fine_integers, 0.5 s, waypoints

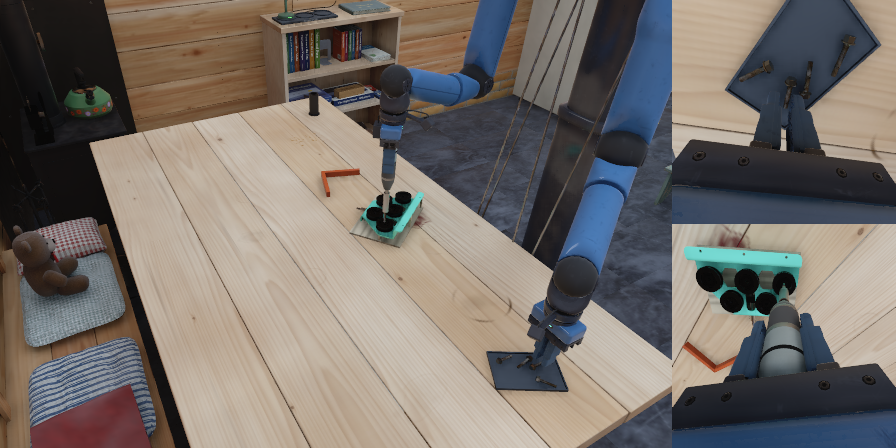R 443 -149 236, 0 0 -100, 64 77 0, 36. L 401 398 42, 1 0 -100, -1 -100 0, 13. Base. Camera 1120 784 891, -39 -70 -60, -88 48 1
44261,-14941,23582,10734,29487,36,3599,40149,39831,4165,-31380,80,-124,1258,0,0,0

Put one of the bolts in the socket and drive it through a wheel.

44162,-14753,23181,10737,29498,176,0,40126,39836,4172,-31375,83,-132,1258,-2,27,0
